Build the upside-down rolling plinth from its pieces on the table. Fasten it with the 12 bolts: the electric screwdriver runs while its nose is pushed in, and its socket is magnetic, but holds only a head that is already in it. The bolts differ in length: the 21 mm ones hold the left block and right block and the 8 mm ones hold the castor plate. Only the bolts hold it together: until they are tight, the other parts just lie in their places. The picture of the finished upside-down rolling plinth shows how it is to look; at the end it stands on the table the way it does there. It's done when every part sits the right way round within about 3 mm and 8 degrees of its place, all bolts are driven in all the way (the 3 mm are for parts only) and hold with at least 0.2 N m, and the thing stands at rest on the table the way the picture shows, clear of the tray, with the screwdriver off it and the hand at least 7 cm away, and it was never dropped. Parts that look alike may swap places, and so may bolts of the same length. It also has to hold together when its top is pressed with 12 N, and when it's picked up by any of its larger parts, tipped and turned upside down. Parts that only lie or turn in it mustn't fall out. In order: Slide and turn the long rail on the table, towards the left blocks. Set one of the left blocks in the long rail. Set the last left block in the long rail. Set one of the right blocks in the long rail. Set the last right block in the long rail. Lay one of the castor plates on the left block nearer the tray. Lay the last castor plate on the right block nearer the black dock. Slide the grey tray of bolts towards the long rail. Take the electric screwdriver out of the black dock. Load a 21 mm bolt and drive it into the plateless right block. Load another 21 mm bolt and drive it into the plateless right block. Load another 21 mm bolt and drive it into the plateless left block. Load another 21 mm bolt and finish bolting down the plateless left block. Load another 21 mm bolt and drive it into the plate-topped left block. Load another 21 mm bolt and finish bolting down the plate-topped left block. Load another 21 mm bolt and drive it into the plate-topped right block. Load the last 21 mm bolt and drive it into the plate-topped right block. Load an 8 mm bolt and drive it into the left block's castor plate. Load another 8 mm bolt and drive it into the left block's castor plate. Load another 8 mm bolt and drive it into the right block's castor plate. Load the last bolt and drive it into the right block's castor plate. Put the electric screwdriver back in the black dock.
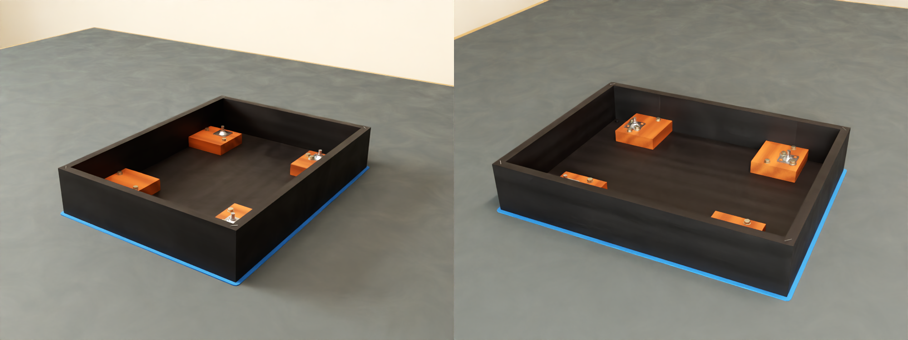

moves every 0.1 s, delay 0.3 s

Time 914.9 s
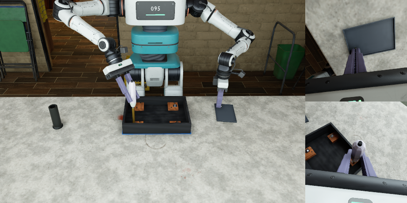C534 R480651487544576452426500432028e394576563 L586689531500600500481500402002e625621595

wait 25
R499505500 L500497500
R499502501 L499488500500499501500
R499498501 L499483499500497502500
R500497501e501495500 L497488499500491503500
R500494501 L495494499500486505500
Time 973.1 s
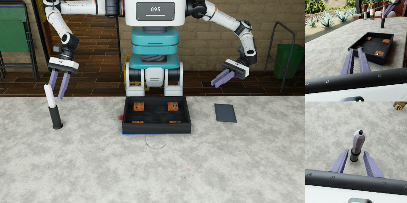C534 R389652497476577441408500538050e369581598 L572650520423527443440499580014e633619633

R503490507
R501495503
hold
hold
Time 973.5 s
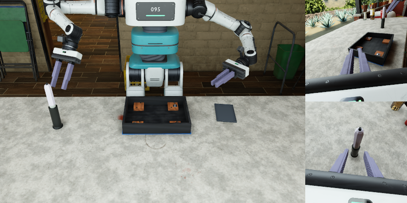C534 R392644503476576440408501538050e367582605 L572650520423527443440499580014e633619633

hold
hold
hold
hold
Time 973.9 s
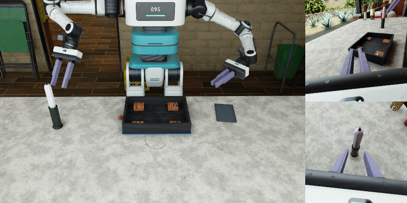C534 R392644504476577441408500538050e366582606 L572650520423527443440499580014e633619633

hold
hold
hold
hold
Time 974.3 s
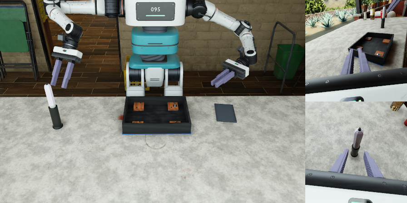C534 R392644504476577441408500538050e366582606 L572650520423527443440499580014e633619633

done
